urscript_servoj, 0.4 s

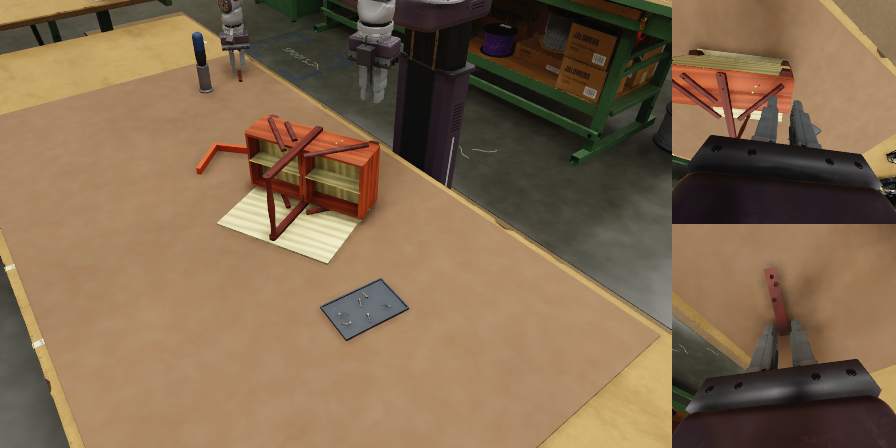R joints 63 81 14 70 0 15 52, 248 -558 20, 0 1 -100, 91 -42 -1, 22. L joints 22 10 43 102 0 25 0, 360 306 292, 0 0 -100, -37 93 0, 20. Torso joints 857. Base. Camera 1035 1095 802, -45 -62 -64, -80 59 0
servoj([1.1035, 1.4101, 0.2520, 1.2167, 0.0002, 0.2675, 0.8997]) # right
rq_move(195) # right
servoj([0.3794, 0.1709, 0.7461, 1.7825, 0.0040, 0.4381, 0.0035]) # left
rq_move(200) # left
set_torso([0.857])
set_base([0.000, 0.000, 0.0000])

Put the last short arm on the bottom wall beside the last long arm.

servoj([1.1015, 1.4436, 0.2474, 1.1861, -0.0009, 0.2659, 0.9026]) # right
rq_move(194) # right
servoj([0.3780, 0.1714, 0.7459, 1.7820, 0.0029, 0.4387, 0.0058]) # left
